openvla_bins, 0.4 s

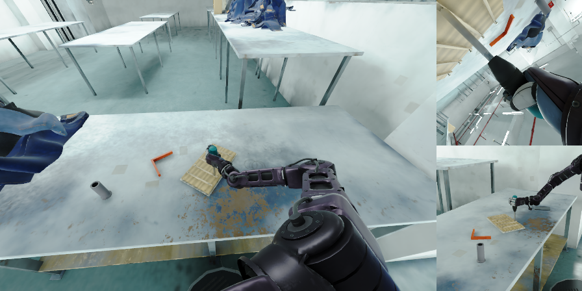R -22 19 715, 1 -72 70, -100 5 7, 0, tips 14 38 101, 17 44 103, 4 39 102, -10 43 102, -23 50 91. Base. Head -34 44. Camera 694, 0 -71 -70

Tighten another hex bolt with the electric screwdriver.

128 128 129 128 128 128 0 128 128 128 128 128 128 128 128 128 128 128 128 128 128 128 128 128 128 128 128
